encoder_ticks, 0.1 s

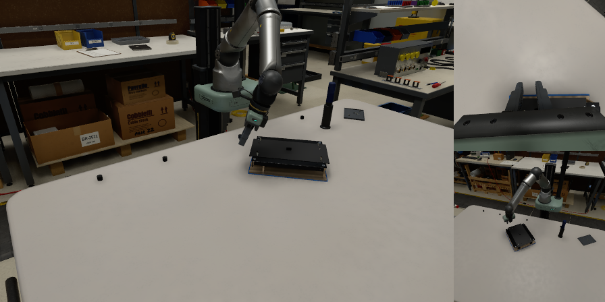R joints 7 45 -21 93 -7 51 -66, 510 -273 97, -25 -27 -93, -73 68 -1, 22. Torso joints 498. Base. Camera 1297 -916 576, -72 52 -46, 59 81 1
2130,2564,1807,3103,1967,2629,1303,22,498,0,0,2048

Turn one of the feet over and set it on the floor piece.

2247,2521,1842,3155,2072,2571,1217,22,497,0,0,2048
